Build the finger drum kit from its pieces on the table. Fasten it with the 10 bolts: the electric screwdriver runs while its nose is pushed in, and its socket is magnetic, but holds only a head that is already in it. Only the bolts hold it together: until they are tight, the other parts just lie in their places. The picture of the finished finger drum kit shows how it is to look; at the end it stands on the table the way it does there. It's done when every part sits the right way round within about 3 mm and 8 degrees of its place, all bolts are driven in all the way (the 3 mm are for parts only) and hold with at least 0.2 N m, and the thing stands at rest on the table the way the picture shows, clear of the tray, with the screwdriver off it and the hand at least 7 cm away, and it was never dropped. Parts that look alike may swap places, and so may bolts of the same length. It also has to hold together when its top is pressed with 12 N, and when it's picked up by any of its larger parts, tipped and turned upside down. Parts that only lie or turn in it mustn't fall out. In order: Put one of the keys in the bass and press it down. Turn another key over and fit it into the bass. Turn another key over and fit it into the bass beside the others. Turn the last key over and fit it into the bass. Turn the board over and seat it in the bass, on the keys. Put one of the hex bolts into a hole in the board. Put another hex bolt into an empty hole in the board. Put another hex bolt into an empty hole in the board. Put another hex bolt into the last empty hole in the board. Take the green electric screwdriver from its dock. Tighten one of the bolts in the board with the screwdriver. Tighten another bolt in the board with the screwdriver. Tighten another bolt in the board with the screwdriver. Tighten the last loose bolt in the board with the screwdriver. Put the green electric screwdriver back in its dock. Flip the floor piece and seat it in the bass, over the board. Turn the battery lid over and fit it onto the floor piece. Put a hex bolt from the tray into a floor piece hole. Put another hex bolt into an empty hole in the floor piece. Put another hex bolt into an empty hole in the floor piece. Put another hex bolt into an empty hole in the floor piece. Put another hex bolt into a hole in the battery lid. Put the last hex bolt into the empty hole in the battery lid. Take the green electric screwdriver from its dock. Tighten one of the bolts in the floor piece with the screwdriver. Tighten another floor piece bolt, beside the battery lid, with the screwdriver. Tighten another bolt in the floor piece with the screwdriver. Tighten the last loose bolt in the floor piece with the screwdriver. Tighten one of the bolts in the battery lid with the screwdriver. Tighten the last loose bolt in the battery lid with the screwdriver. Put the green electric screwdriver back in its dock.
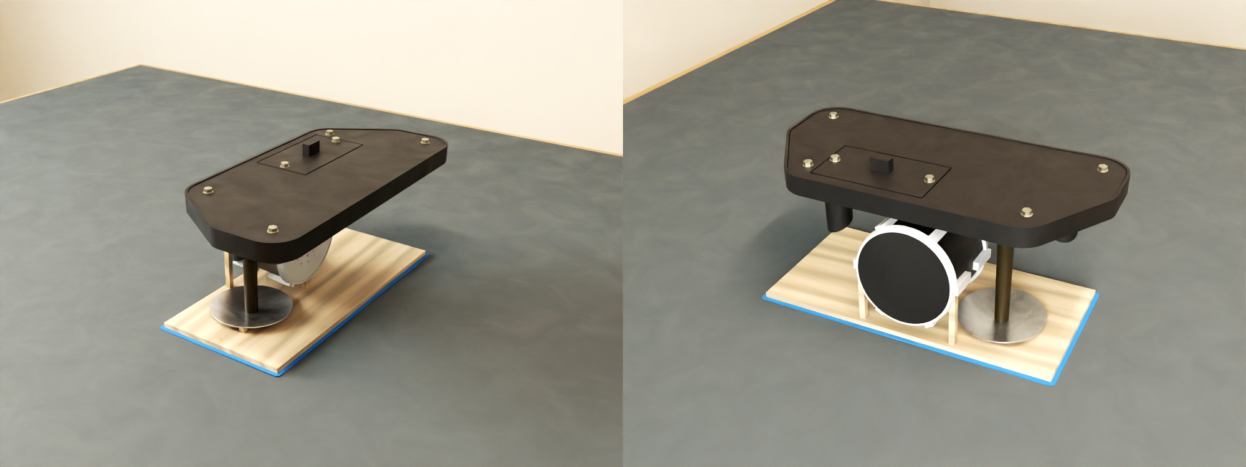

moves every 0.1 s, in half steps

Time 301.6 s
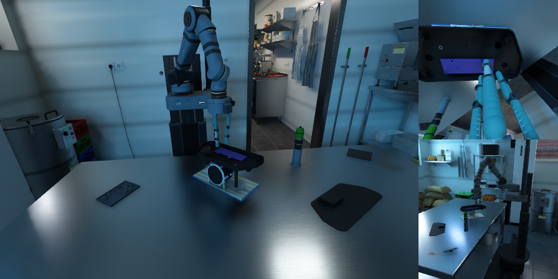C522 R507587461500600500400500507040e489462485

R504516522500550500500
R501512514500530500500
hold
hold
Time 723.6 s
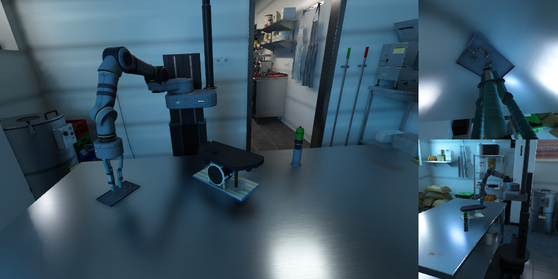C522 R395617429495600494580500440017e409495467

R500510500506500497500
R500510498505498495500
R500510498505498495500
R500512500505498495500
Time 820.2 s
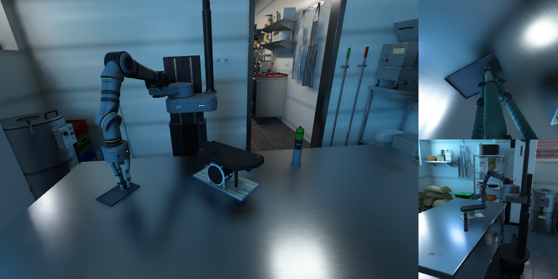C522 R400624438500600501526499597017e409500468

hold
hold
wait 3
R500500498500500500490
hold
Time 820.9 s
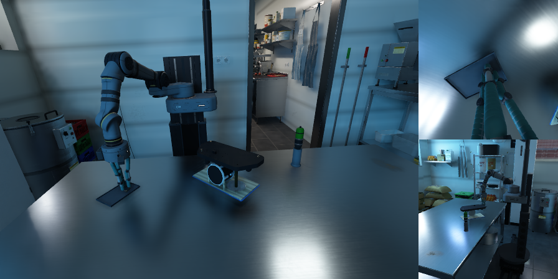C522 R400624438500600501526499597016e409500468

R500502498
hold
hold
hold
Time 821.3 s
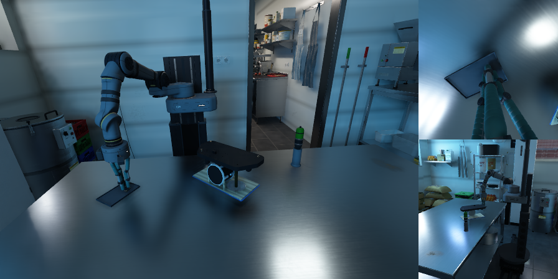C522 R400624438500600501526499597012e409500468

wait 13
R506494499
R514476499
R536462495500502500500
R562458494500506500500
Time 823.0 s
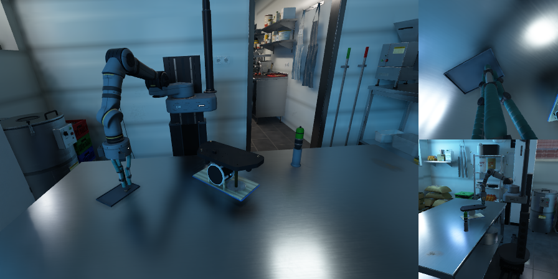C522 R403619437500600500527500596012e412496469

R580462493502510500500
R590464493502512500500
R594464492502512500500
R594464492500512500500
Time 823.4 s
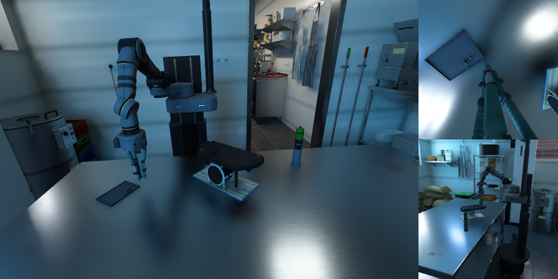C522 R423610436500600500535500594012e426487468

R594466492500514500500
R596466492502514500500
R596466492502514500500
R596466490500516500500
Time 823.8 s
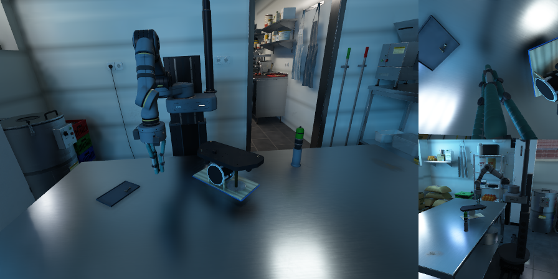C522 R444603434499600501545500589012e441481469

R596466492500516498500
R598466489500516498500
R598466489500516500500e559492509
R596466490502514500500
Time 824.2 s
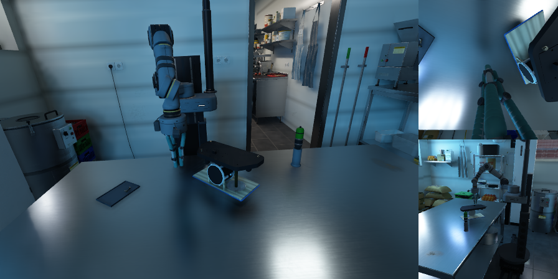C522 R465595432499600500556500583012e455478470

R594466492500514500500
R596466490500516500500
R598466489500514500500
R598468489500514498500
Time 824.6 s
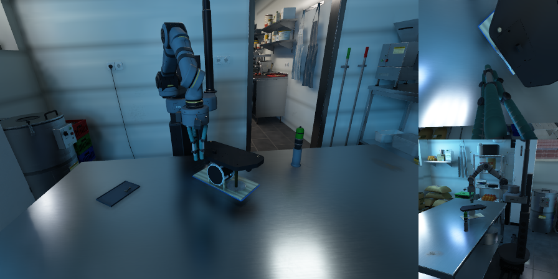C522 R486587430499600501565500576012e468477471

R598472489500514498500
R598474491500512500500
R598480491500512500500
R594490490500510500500
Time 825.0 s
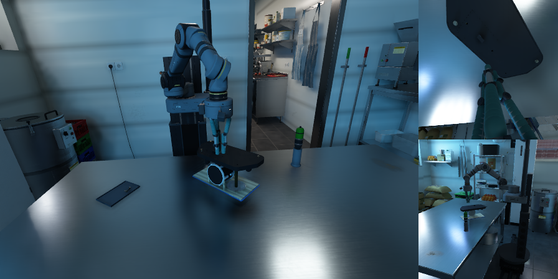C522 R508581428500600501572500569012e482479471

R572508492500508500500
R544530494498506500500
R520540496498504498500
R506534499
